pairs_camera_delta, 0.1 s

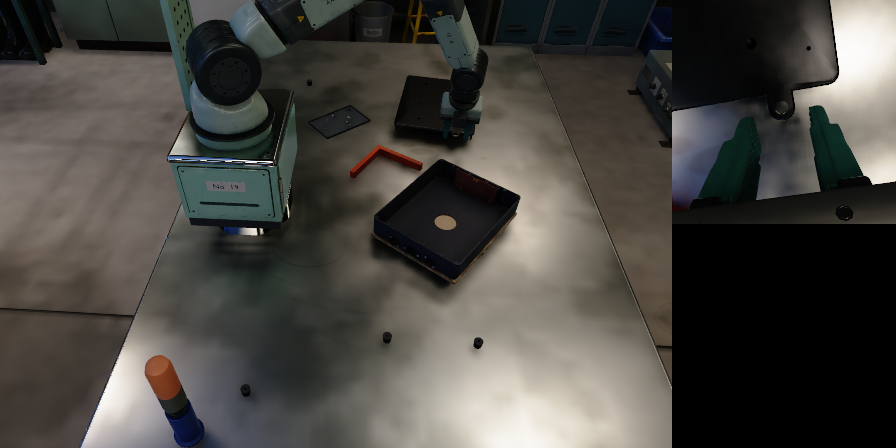R 308 -234 1329, 7 46 89, 97 16 -16, 40. Camera 831, -1 -71 -71

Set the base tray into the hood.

position x=+1 y=+2 z=+4 rotation rx=+0.0 ry=+0.2 rz=+0.2
